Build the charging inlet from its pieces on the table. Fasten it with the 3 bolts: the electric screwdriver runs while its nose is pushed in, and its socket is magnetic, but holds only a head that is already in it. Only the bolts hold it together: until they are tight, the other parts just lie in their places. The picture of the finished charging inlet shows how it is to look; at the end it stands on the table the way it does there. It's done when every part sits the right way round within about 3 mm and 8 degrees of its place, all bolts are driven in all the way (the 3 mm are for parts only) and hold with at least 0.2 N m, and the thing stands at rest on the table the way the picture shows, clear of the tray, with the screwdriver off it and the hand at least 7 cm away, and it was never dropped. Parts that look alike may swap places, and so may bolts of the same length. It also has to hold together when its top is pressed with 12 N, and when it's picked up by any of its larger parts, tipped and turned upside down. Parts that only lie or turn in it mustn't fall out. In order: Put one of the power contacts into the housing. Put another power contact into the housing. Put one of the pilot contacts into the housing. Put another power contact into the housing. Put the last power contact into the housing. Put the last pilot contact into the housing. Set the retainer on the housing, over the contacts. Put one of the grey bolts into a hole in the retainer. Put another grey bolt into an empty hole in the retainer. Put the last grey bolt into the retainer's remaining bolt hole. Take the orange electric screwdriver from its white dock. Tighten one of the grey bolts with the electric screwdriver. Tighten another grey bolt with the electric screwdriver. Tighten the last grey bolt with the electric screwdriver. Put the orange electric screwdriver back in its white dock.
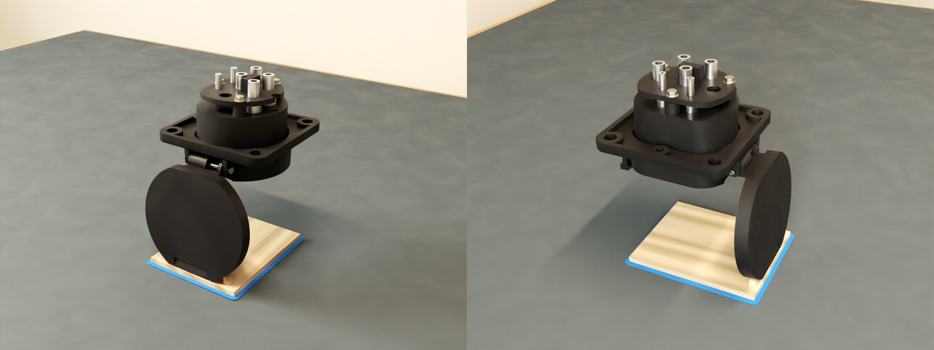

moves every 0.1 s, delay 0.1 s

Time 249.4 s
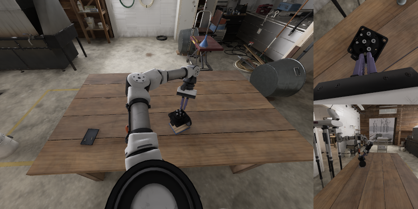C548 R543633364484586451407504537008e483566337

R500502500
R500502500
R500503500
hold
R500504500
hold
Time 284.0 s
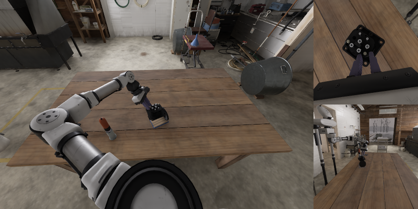C548 R490634369548586486473499404012e424571296

hold
hold
hold
hold
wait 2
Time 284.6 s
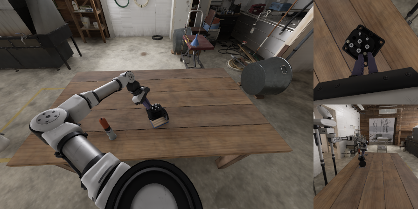C548 R490634369548587486473499404012e424571296

hold
hold
hold
hold
hold
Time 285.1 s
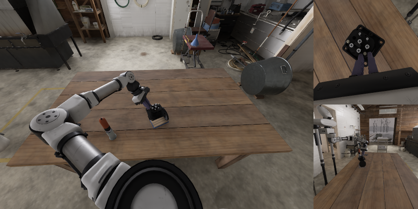C548 R490634369548587486473499404012e424571296

hold
hold
hold
hold
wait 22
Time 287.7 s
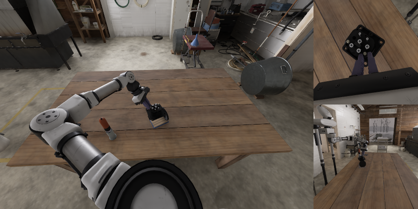C548 R490634369548587486473499404012e424571296

hold
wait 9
R498494501
R495485502e499497498
R489476503
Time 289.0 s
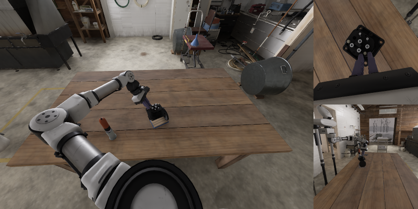C548 R489631369548587486473500404012e424570296

R484471503501501501500
R472479505502505505500
R458497507504510510504
R447511508505513513500
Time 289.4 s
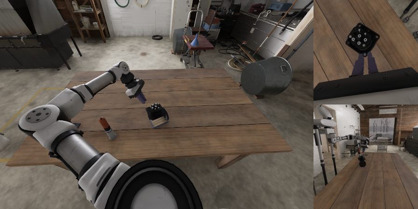C548 R478623372541590486467501406012e423564295

R444516506506514514500
R444516504507514514500
R444516502507514514500
R444516500508513513500
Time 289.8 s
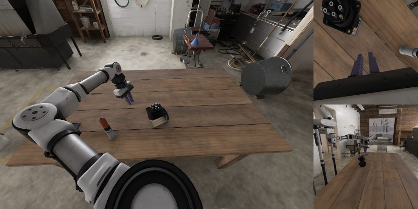C548 R455630373520597489448501414016e422562293

R445515499509513513500
R445514497509513512500
R446515496509514511500
R446515493510513511500
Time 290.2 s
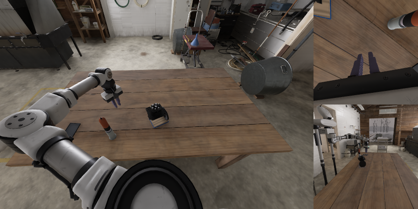C548 R432636372502600499433501426016e419561285

R448513490510513510504
R448510487511512509500
R449510486511512509500
R449511485511512509500
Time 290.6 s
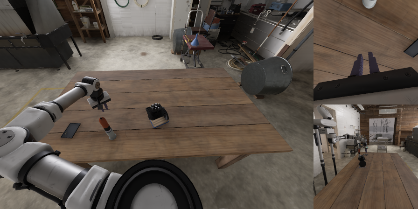C548 R410641367490598515420501439016e414563270

R451512484511513508505
R451513482512512507500
R450512480512512506497
R451511479512512506500
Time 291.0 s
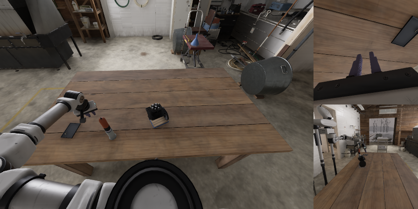C548 R389646360484593533411501455021e411569254

R453511478512512505500
R456511476512512505500
R457511473512511504500
R458510471513511504500
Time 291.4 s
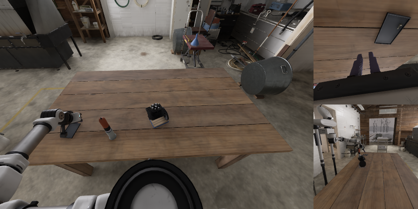C548 R371651350485585551404501471018e411579238

R459510470513511503500
R460510469512512503500
R461509468512512502500
R466511472511510502500
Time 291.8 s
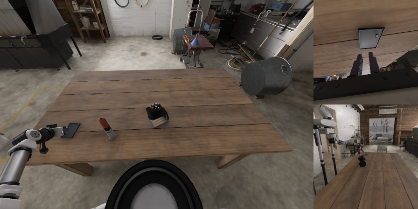C548 R354654337492574567401501487018e416595229

R474515480509508502500
R484518491506506502500
R493518501
R499513505
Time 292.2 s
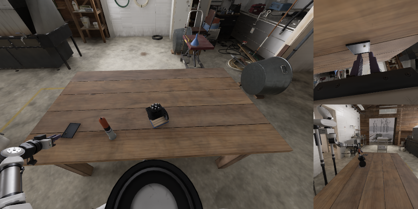C548 R346661332497567574400500495018e418605233

hold
hold
hold
hold
hold
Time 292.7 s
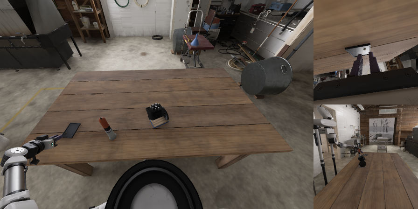C548 R346662333496567574400500495018e418606234

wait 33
R500500500500500500497
R500502505500500501500
R500505512500500503500
R501508517500501505500
R501508519500501507500
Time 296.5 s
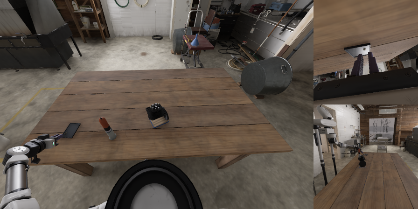C548 R346664336494567574400497495015e418606237

R502508516500501506500
R502508510
R501509505500500501500
R500508502
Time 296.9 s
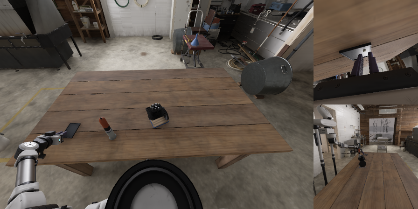C548 R347667341491567574401490497015e418608240

R500506500
hold
hold
R500500500
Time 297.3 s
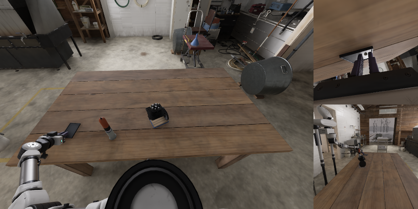C548 R347669342491566574401490496015e419609240

hold
R500500500500500501485
hold
hold
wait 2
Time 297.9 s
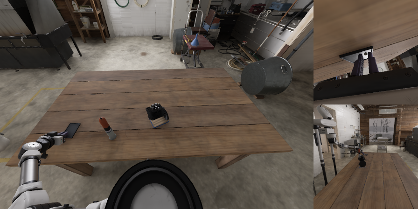C548 R347669342490566574401489496008e419609240

hold
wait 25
R500496500
R499485500
R504476504498502500500
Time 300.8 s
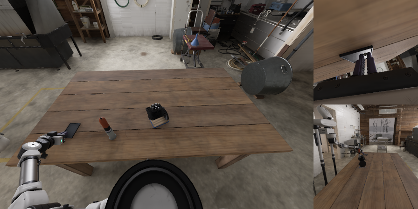C548 R347667342490566574401489496008e418608239

R517473512496509500500
R530477520493515499500
R540481526491520499500
R546483529490523500500
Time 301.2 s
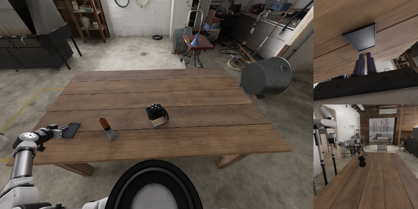C548 R357657349504573568402490516008e415600242

R549482528489524501500
R550482526489524501500
R549483525489524502500
R548485523489524502500
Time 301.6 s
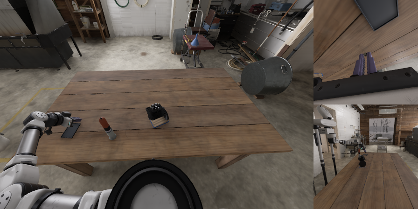C548 R378650360523583552413493549008e413591254

R548485521489524503500
R549485518489524504500
R550485516489525505500
R551485513490525506500
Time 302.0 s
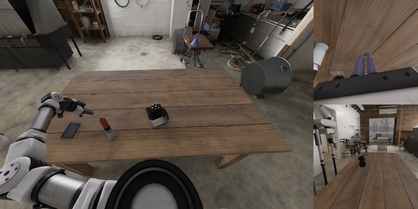C548 R398644368532591528436499577008e413582268

R551485511490525507500
R551486509490525507500
R551487509491525508500
R551488508492526509500
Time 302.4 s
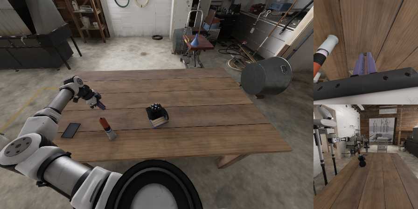C548 R420638372528596504467506594008e416574280

R551487506492526510500
R550487505492526511500
R550488503494526512500
R549488502495526512500
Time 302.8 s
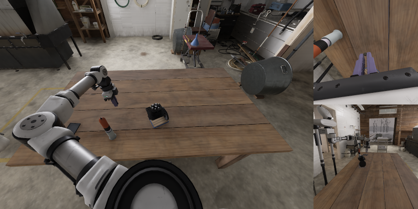C548 R441633374510599486503513599008e422566293

R549487500495526512500
R548487498496526513500
R548489496498526513500
R547491494499525513500
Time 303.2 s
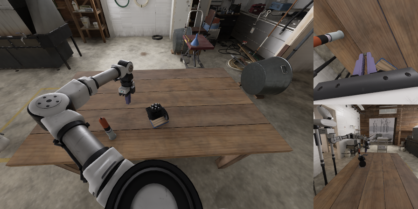C548 R461628373485597482536522591008e430557303

R547491493500525513500
R546491492502526514500
R544491490503526513500
R539492490503523512500
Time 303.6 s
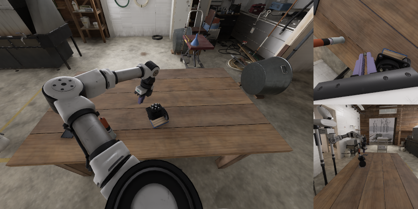C548 R480624370462592494561530573008e440549311

R533494491503520510500
R528496491504517508500
R525497491504515507500
R524498490504514507500
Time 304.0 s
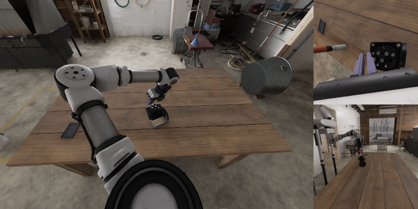C548 R492622366450586511574535557008e447544316

R525499490504514506500
R524501491504514506500
R521505492504513506500
R516510494504510505500
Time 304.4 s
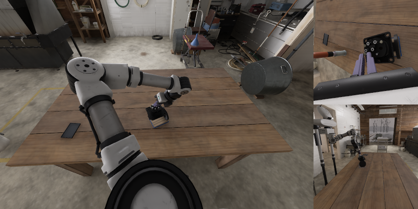C548 R502623362446580526581540544008e454542320

R508515497
R502515500
R500509500
R500503500500501500500
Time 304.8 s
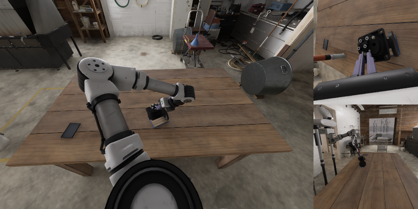C548 R504628362446578530581541541008e456544322

hold
hold
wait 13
R500501500501501502500
R500503500502502504500
